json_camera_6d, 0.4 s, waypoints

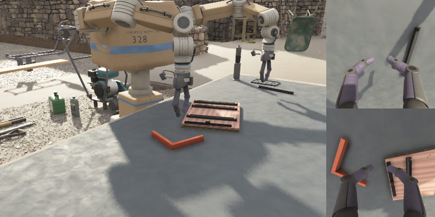R 67 9 1089, 0 94 33, 48 -29 83, 33, tips 0 -25 146, 0 24 146. L 524 -154 1523, 0 95 31, 63 -24 74, 28, tips 0 23 146, 0 -22 147. Base. Camera 1196, 0 -95 -33
{"right": {"position": [0.067, 0.009, 1.089], "rotation": [-0.877, -0.156, 0.453, 0.480, -0.291, 0.828], "gripper": 0.033, "thumb": [0.000, -0.025, 0.146], "index": [0.000, 0.024, 0.146]}, "left": {"position": [0.524, -0.154, 1.523], "rotation": [-0.775, -0.202, 0.599, 0.632, -0.241, 0.737], "gripper": 0.028, "thumb": [0.000, 0.023, 0.146], "index": [0.000, -0.022, 0.147]}, "base": [0.000, 0.000, 0.000]}

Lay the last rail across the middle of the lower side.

{"right": {"position": [0.067, 0.009, 1.089], "rotation": [-0.877, -0.156, 0.454, 0.480, -0.292, 0.827], "gripper": 0.033, "thumb": [0.000, -0.025, 0.146], "index": [0.000, 0.024, 0.147]}, "left": {"position": [0.600, -0.162, 1.592], "rotation": [-0.706, -0.232, 0.669, 0.708, -0.228, 0.668], "gripper": 0.028, "thumb": [0.000, 0.022, 0.146], "index": [0.000, -0.022, 0.147]}, "base": [0.000, 0.000, 0.000]}
